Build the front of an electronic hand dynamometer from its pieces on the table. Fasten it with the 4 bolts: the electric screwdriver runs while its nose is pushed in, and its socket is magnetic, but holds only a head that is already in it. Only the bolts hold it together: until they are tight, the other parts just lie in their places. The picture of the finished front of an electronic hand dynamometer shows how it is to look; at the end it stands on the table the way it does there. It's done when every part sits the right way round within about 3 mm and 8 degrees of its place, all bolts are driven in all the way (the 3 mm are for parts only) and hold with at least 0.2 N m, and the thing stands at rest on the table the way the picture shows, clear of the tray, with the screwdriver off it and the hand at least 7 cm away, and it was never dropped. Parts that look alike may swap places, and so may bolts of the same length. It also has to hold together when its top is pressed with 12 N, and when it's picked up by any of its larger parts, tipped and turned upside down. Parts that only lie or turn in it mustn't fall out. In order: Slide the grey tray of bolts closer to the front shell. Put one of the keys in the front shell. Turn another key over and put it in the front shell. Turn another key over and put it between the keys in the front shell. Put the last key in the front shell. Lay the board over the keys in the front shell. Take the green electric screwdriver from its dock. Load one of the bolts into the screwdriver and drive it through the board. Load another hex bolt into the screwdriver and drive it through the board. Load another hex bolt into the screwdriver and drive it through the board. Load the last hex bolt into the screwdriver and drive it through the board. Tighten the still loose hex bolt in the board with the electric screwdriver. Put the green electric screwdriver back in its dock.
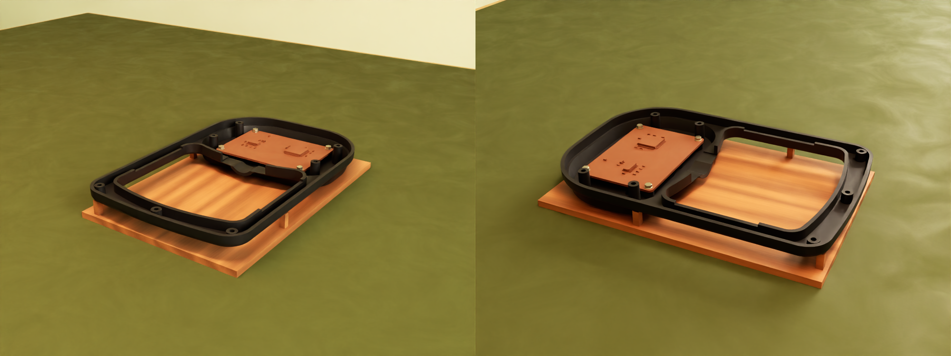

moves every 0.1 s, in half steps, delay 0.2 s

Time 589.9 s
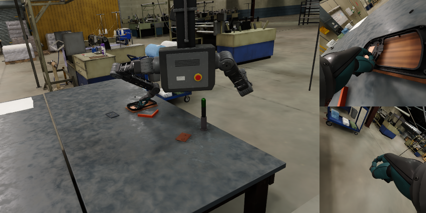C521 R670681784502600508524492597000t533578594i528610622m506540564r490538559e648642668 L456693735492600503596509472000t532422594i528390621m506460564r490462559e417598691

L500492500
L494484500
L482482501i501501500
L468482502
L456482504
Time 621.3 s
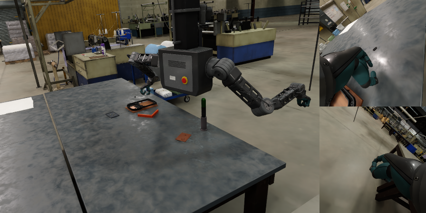C521 R743681645507600504586492551000t533578594i528610622m506540564r490538559e645644579 L451690811499600501598501479008t518470606i518437608m506456574r490460566e448587737

L406510534500478500500e539512532
L421508526500482500500
L445504521500486500500
L467502512500492500500
L488500505
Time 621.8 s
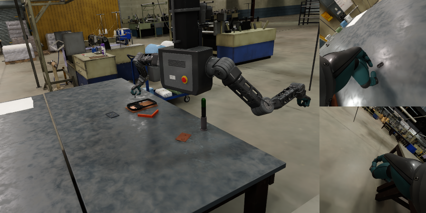C521 R743681645507600504586492551000t533578594i528610622m506540564r490538559e645643579 L429692820500600500600500497009t518470606i518437608m506456574r490460566e456590745

hold
hold
hold
hold
hold
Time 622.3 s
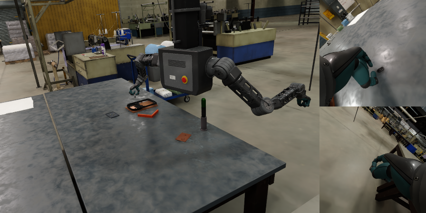C521 R743681645507600504586492551000t533578594i528610622m506540564r490538559e644643579 L425692822500600500600500501009t518470606i518437608m506456574r490460566e459592747

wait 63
L500504504500500502500
L500508506502500504500
L502510508502500504500
L500508508500500504500
L500508508500500504500
L500508508500500504500
